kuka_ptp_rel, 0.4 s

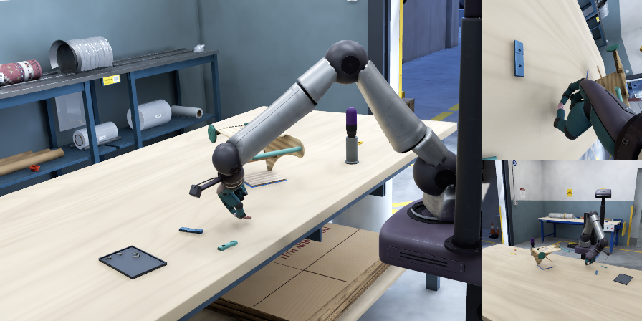R joints -38 38 1 88 -48 67 85, 517 205 23, -18 -33 -93, 88 -48 0, 3, tips 18 34 106, 19 59 108, 7 45 63, -10 42 56, -22 42 51. Torso joints 496. Base. Camera -430 1381 622, 59 -75 -28, -79 -60 -6

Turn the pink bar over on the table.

PTP_REL {A1 3.20, A2 -10.36, A3 -0.92, A4 14.69, A5 -4.95, A6 -24.84, A7 8.49}
GRIP(0.1)
